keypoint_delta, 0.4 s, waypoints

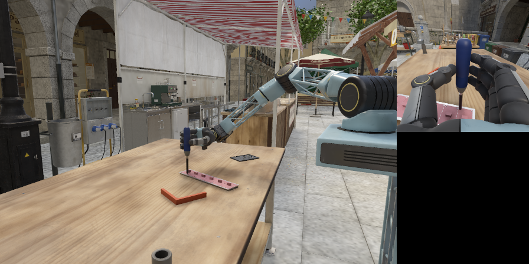R -48 247 1222, -59 0 -81, -81 0 59, 25, tips 0 -26 175, 30 23 178, 0 23 178, -30 23 178. Base. Camera 1177, 0 16 99, 100 0 0

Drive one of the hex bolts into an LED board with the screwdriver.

R500504500487500509511500491t500524490i500487495m500485495r500487496 B500500500
